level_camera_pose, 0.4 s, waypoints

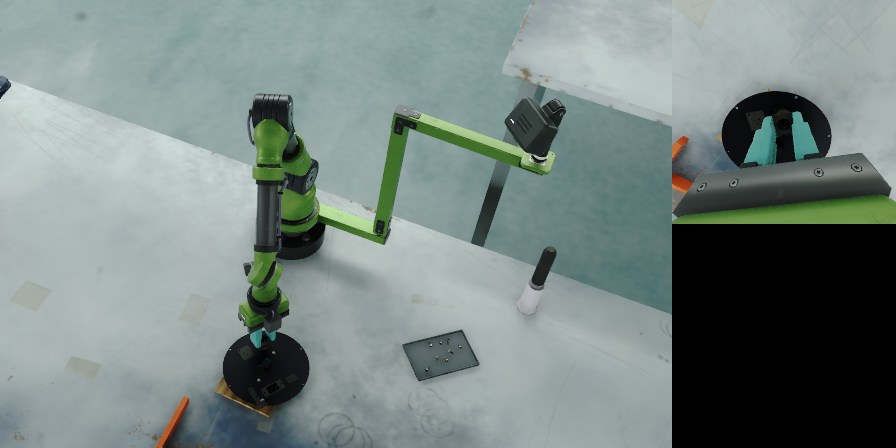R -21 1561 1042, 1 100 0, 83 -1 56, 25. Camera 2383, 6 75 66, 100 -9 0
R495890510501600500583499556025

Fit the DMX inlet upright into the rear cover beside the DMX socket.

R494890510500600501583499555021
